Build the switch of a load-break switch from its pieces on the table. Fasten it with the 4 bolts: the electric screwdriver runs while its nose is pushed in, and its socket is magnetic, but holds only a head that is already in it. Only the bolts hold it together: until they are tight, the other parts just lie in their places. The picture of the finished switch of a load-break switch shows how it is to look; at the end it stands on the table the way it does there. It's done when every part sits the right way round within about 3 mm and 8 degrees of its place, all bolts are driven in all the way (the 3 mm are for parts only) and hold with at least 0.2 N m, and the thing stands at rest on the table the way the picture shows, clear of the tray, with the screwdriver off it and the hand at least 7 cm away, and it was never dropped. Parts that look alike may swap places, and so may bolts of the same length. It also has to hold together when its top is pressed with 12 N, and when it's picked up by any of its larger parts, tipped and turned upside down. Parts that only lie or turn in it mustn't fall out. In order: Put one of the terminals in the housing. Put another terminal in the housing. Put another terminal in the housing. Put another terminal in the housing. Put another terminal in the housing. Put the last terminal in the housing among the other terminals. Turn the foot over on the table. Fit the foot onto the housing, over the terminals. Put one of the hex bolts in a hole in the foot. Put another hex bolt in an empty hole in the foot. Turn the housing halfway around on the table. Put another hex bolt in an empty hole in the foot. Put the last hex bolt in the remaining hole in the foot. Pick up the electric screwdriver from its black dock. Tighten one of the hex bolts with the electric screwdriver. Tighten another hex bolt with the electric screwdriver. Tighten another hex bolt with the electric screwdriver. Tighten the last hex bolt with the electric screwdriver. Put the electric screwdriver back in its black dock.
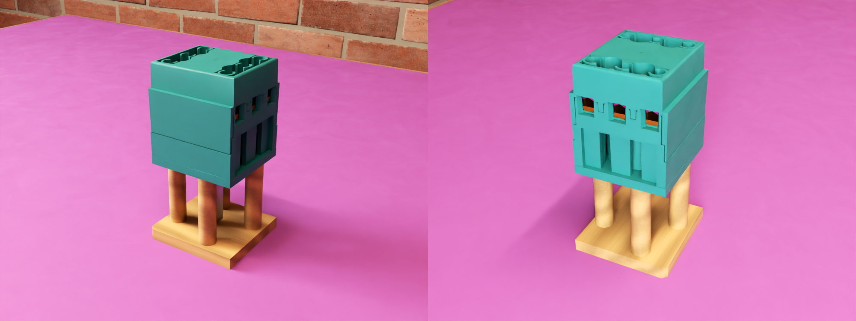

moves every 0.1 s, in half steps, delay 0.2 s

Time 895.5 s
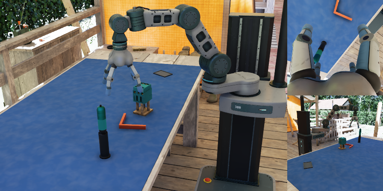C524 R473637590500600500584500446160t500406658i594500657m500593658r406500657e543571615

B573500500
B571500499
R499500502 B569500499
B567500499
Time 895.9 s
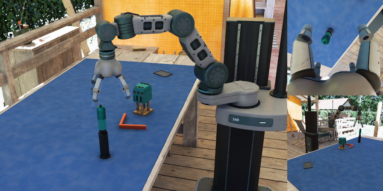C524 R463637559500600500584500445160t500406658i594500657m500593658r406500657e534571585

B564500499
B561500499
B557500499
B552500499
